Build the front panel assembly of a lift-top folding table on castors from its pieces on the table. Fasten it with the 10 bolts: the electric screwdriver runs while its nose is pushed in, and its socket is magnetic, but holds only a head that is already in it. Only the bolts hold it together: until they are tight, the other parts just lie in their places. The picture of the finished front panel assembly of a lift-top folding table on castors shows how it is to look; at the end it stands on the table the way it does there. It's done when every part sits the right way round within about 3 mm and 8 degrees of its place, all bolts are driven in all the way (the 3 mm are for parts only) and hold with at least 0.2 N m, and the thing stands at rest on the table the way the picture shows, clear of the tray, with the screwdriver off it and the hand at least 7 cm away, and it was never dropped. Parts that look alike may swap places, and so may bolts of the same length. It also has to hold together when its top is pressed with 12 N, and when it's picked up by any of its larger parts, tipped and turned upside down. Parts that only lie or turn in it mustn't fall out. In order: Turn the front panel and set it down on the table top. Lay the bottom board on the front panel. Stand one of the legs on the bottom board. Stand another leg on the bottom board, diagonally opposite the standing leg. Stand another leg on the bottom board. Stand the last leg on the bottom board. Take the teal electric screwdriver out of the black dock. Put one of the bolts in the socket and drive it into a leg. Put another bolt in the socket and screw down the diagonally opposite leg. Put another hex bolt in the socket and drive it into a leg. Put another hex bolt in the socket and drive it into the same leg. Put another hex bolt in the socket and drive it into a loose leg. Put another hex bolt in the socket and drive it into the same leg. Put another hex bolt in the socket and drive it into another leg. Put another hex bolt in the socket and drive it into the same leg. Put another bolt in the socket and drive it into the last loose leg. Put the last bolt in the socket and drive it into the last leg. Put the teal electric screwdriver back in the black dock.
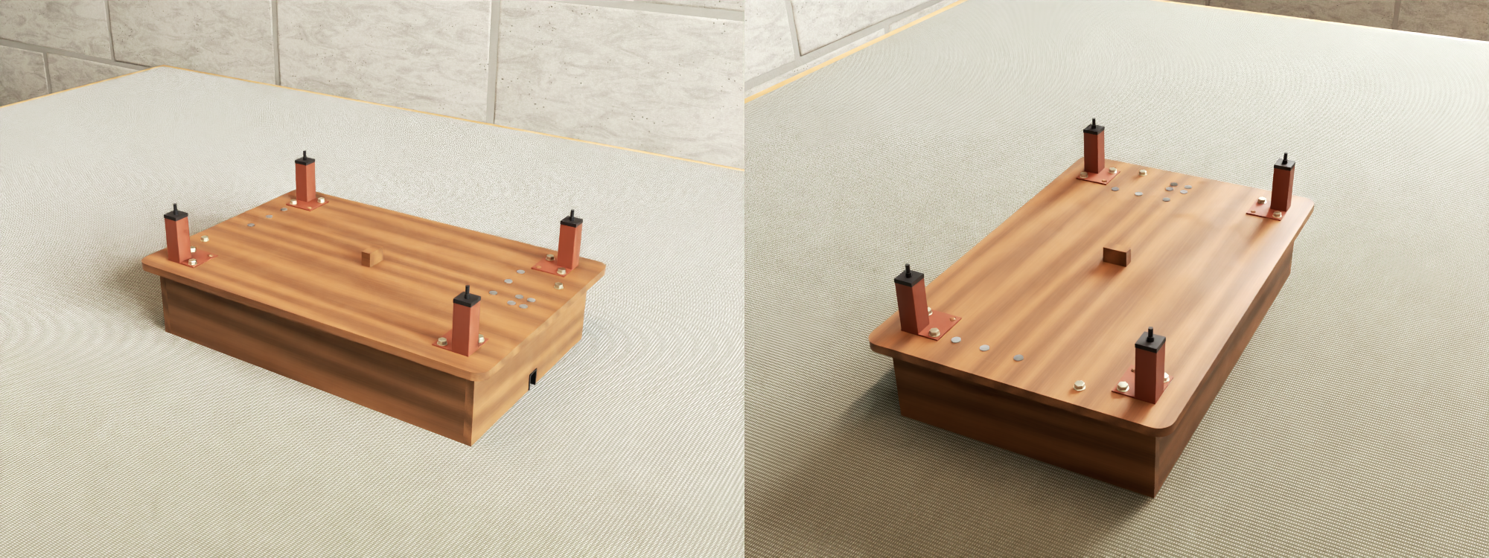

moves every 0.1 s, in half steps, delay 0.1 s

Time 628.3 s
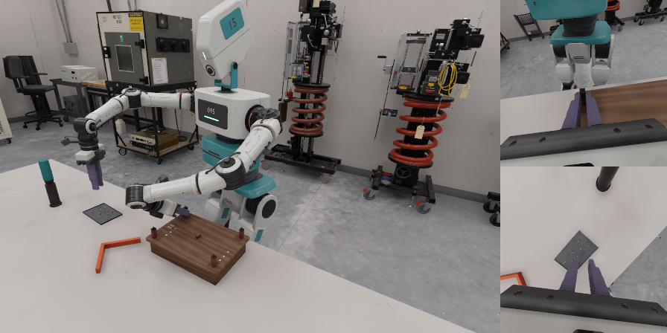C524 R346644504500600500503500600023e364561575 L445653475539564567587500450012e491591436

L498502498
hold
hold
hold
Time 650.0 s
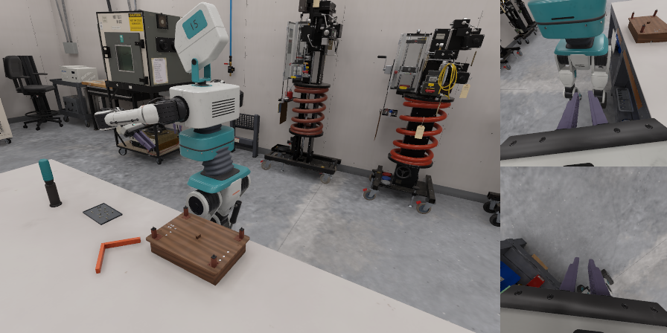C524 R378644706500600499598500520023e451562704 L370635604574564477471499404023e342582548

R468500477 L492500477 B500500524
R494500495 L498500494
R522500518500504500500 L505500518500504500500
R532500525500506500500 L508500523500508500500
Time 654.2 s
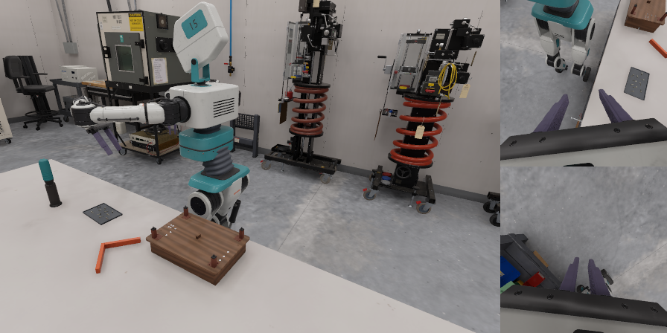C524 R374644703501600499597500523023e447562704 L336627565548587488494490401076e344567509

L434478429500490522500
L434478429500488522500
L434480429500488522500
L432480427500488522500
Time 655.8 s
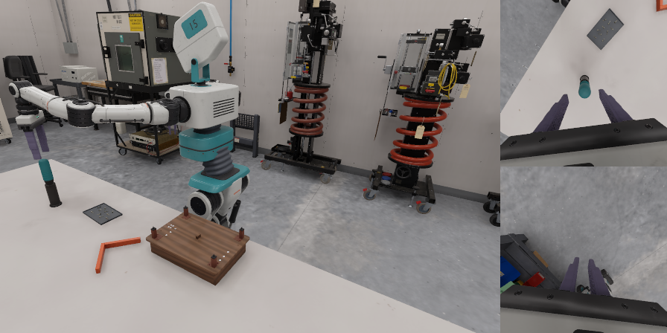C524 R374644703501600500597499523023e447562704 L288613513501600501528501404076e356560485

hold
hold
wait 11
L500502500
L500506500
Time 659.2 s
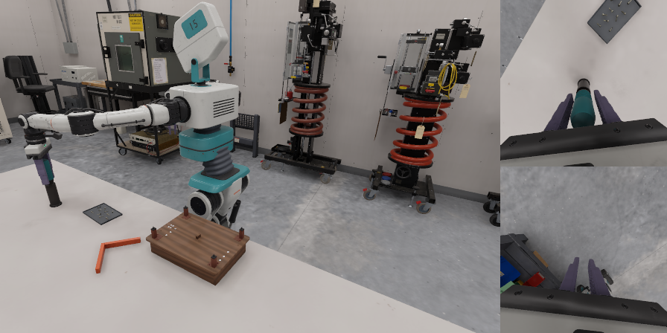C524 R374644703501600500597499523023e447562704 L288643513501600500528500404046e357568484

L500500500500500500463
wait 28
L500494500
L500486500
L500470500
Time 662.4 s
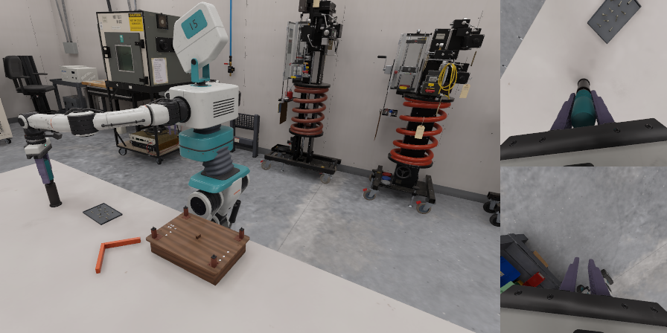C524 R373644703501600500597499523023e447562704 L288643513501600500528500404037e357568484

L500456502
L502448502
L500446500
L498444500
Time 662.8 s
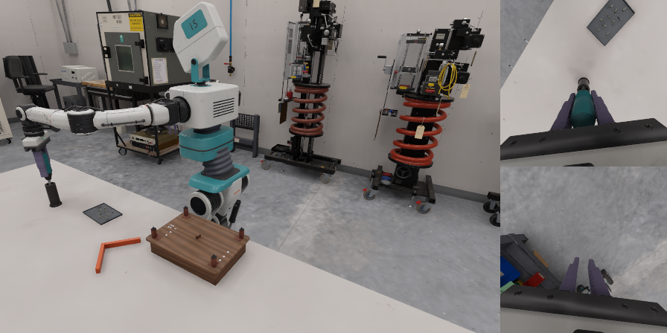C524 R373644703501600500597499523023e447562704 L288633513500600500528500404037e357567483

L500444500
L500442502e498478502
Re500500500 L500442502
L502446502e497482506
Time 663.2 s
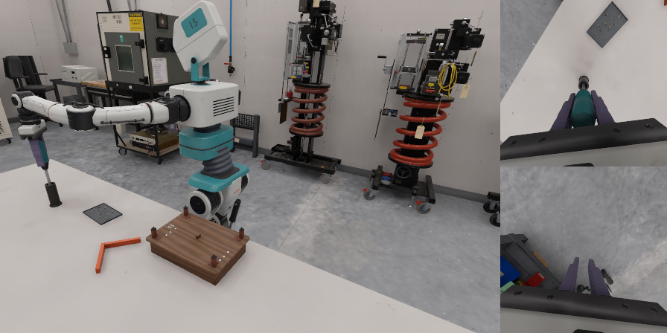C524 R373643703501600500597499523023e447562704 L288621513500600501528500404037e357563484

L502448502
L500452502
L500466500
L498476500
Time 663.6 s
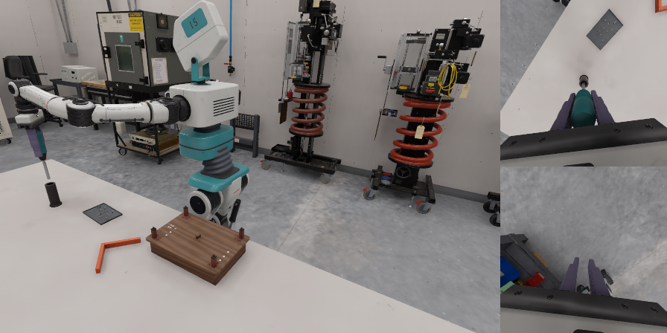C524 R374644703501600500597499523023e447562704 L288610513500600501528500404037e356559486

L500484500
hold
hold
hold
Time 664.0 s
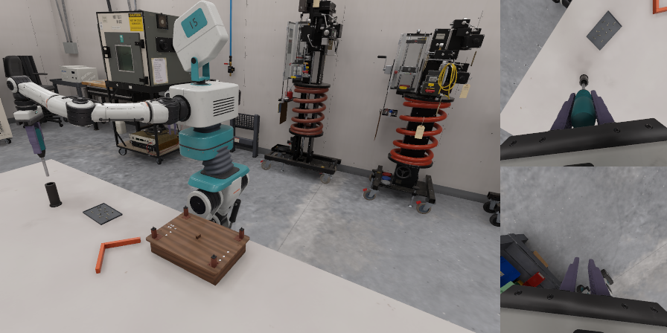C524 R373644703501600500597499523023e447562704 L288609513500600500528500404037e355559486

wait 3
B496500500
B485500500
B470500500
B456500500
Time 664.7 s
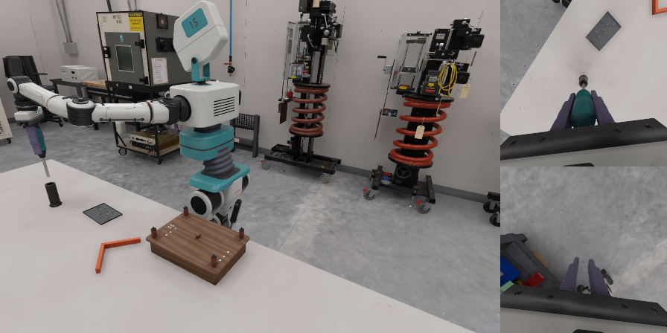C524 R375645702501600499597499523023e449562702 L290609512501600500528500404037e358559485

B448500501
R500498498 L504496498 B446500501
B449500501
R500500502 L498498502 B458500500
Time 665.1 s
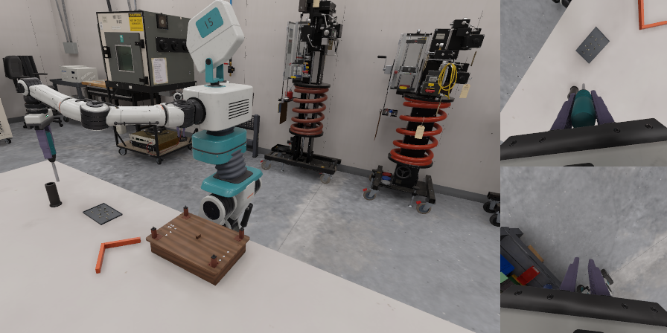C524 R394644690501600500597499523023e467562691 L309609500500600500529500404037e376559473

R502502502 B471500500
B487500500
R496504500 L498500500 B498500503
R490502497 L500500494 B502500508
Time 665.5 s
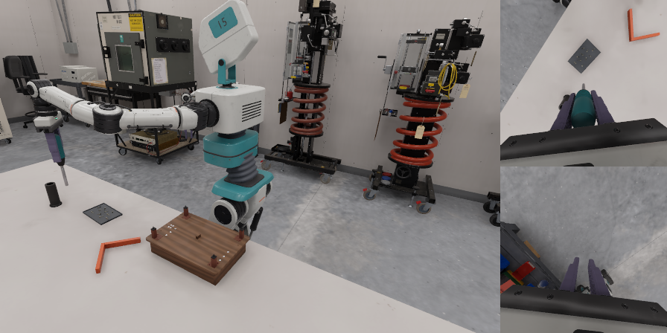C524 R406644683500600500597500523023e479562685 L321608493500600501529501404037e388559466

R485500491500496500500 L507498481500498500500 B501500514
R483498483500494500500 L514496471500494500500 B500500521
R478498480500494500500 L517496466500494500500 B500500528
R474500480500494500500 L515498465500494500500 B499500534
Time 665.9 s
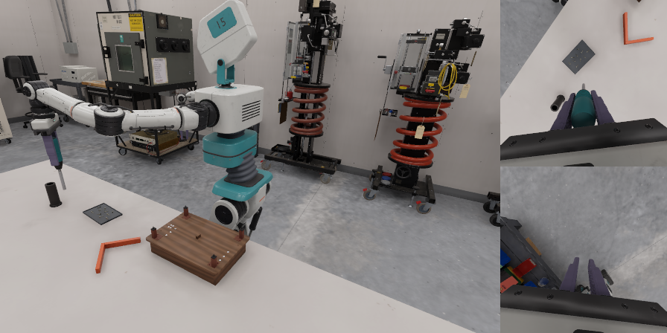C524 R397644678501600499596500530023e470562683 L324609483500600500534500406037e393559460

R476500480500494500500 L515498467500494500500 B499500540
R480498480500494500500 L519496468500494500500 B500500546
R480500480500494500500 L520496470500496500500 B500500552
R480502480 L518498474502496500500 B500500557
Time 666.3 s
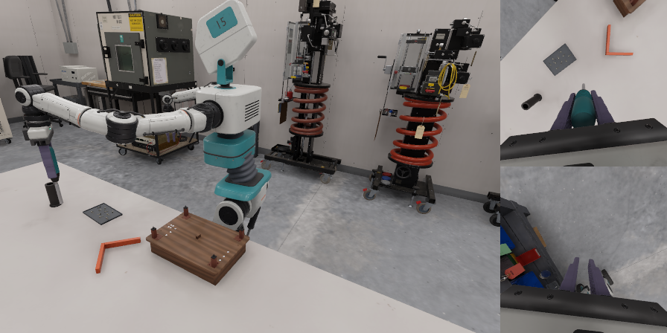C524 R379644661501600499589499545023e451563675 L339608456500600500549500413037e410560445

R484500479502496502500 L520498476502494500500 B500500561
R486498481500494502500 L520498478500496500500 B500500565
R489498483 L519496482498496500500 B500500569
R491500483500496500500 L519496484 B500500573
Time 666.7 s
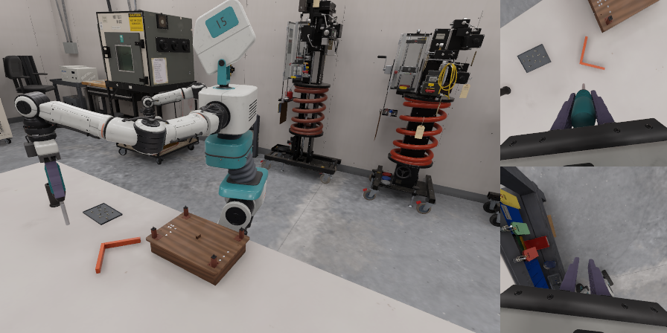C524 R358644633501600500577499564023e426563661 L365609425500600501567500426037e437561429

R493500483 L519498484500496500500 B500500576
R495500484500498502500 L517498487 B500500579
R497500486500498502500 L515498491500498498500 B500500581
R497500488 L514496495500498498500 B500500582
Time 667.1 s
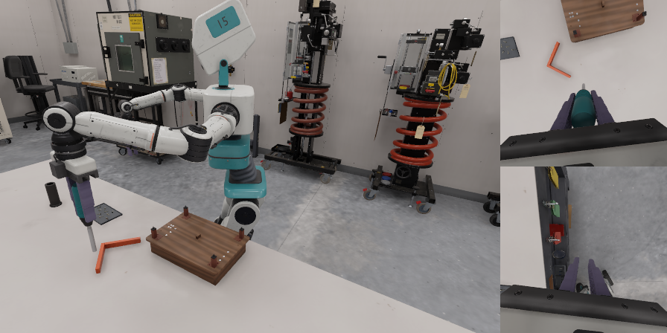C524 R343644596501600500559499581023e403564639 L403609396500600500584500446037e471562419

R497500492500498500500 L510496497500498500500 B500500583
R500500494 L506496500 B500500584
L504498500 B500500584
B500500583
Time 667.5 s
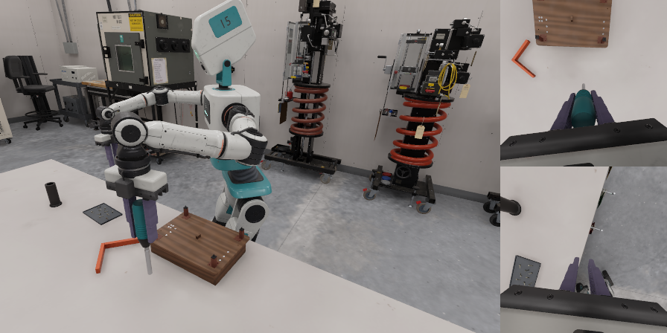C524 R338644555501600500535499594023e385564612 L449608378500600500595500470037e508562419

B500500581
R498498504 L496496502 B500500580
R498498506 L492496501 B500500578
R497500508 L488496501 B500500575
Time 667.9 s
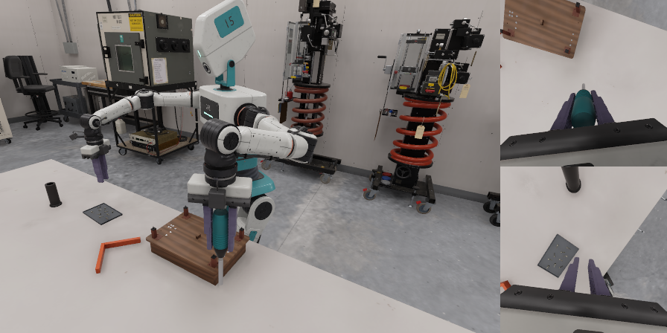C524 R344644517501600501510499599023e375564583 L495609373500600500600500494037e542562427

R495500512498502500500 L486498499500502500500 B500500572
R495500514500504500500 L484498499500504500500 B500500568
R493500515 L482496497 B500500564
R491500517500504500500 L478496496500504500500 B500500560
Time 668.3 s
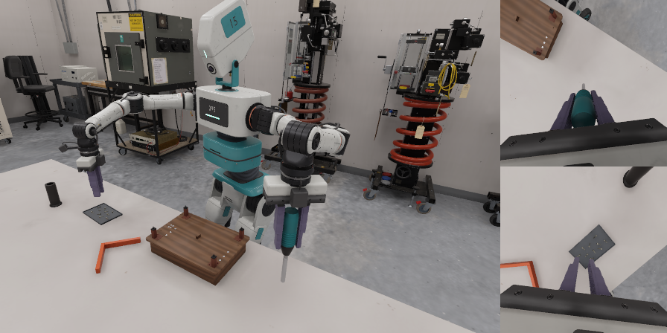C524 R355644487501600501490499599023e371564559 L533609378500600501599500515037e568562440

R490500519498504500500 L475496494500504500500 B500500555
R488500519498504500500 L473496494500504500500 B500500550
R486500521500504500500 L471496492500504500500 B500500544
R484500523500506500500 L471498490500504500500 B500500538
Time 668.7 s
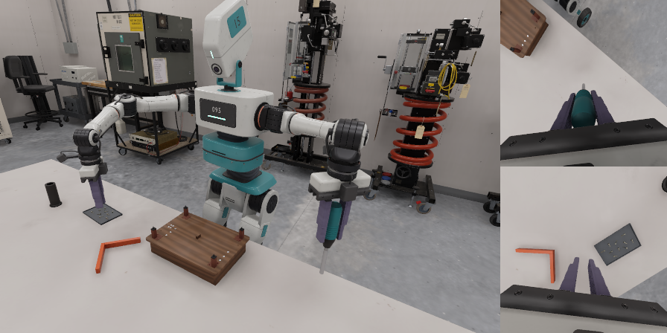C524 R367644468501600501475500597023e370563542 L558608385500600501596500529037e584561452

R484500523500506500500 L469498488500506498500 B500500532
R482500524500504500500 L467496487500506498500 B500500526
R482500524500504500500 L467496485498506500500 B500500519
R480500524500506500500 L465498485498506500500 B500500512
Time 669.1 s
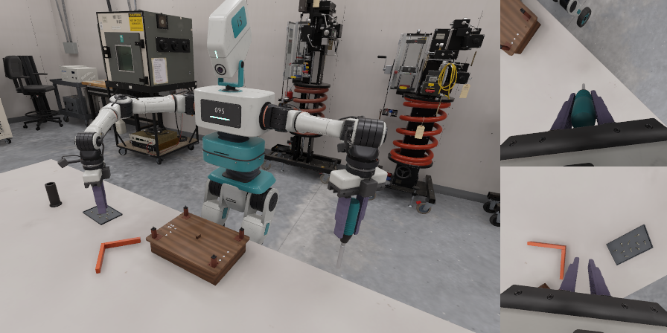C524 R372644460500600501469499595023e369563534 L568609390500600501594500535037e590560458

R480500526500506500500 L465498487500506500500 B500500506
R480500526500506500500 L465496487500506500500
R484500521500506498500 L473496488500504500500
R489500513 L481496492
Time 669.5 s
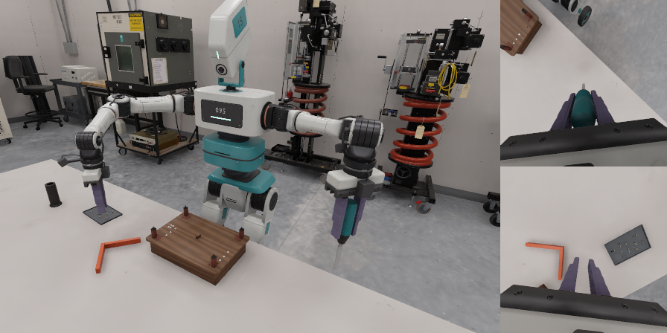C524 R370644463500600501471499596023e366563536 L565609388500600500594500533037e588560457

R495500508 L490498497500502500500
R498500504
hold
hold
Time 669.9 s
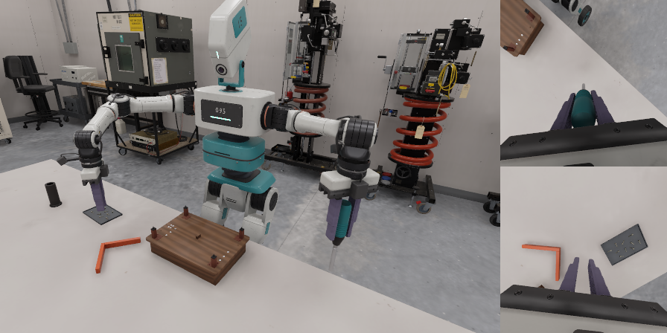C524 R369644465501600501473500596023e365563538 L562609387500600500595500532037e586560455

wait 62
R497502508500498500500
R493504519500494500486
R487510537500486500500
R480516554500478500500
